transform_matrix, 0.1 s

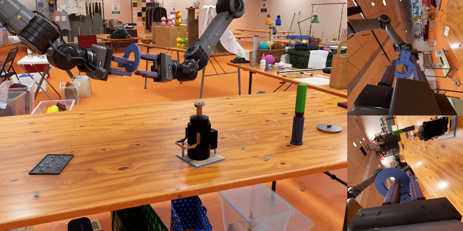R 210 -134 1079, -7 97 -24, -9 -25 -97, 27. L 166 -68 1078, 8 -97 23, 32 -19 -93, 48. Base. Camera 1160 -602 1236, -79 53 -29, 56 83 -1
right matrix: 0.994 -0.088 -0.065 0.210 0.041 -0.247 0.968 -0.134 -0.102 -0.965 -0.242 1.079; gripper: 0.027
left matrix: -0.943 0.324 0.076 0.166 -0.144 -0.192 -0.971 -0.068 -0.300 -0.926 0.228 1.078; gripper: 0.048
base: 0.000 0.000 0.000

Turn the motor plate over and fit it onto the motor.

right matrix: 0.994 -0.089 -0.065 0.210 0.042 -0.244 0.969 -0.135 -0.102 -0.966 -0.239 1.080; gripper: 0.000
left matrix: -0.940 0.336 0.064 0.160 -0.139 -0.204 -0.969 -0.094 -0.313 -0.919 0.239 1.083
